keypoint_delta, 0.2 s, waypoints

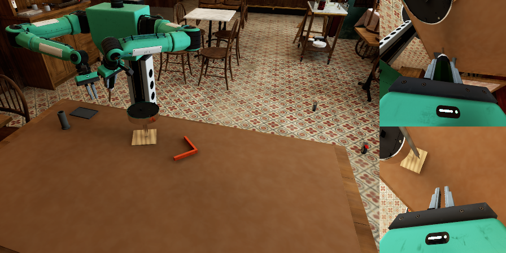R -502 643 1153, 27 89 -36, -79 0 -61, 12. L -367 513 1052, -30 88 37, -58 14 -80, 33. Base. Camera 864, 0 59 81, 100 0 0

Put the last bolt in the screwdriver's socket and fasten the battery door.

R487468492458523552458523552 L520489539555517482517528431 B500500500
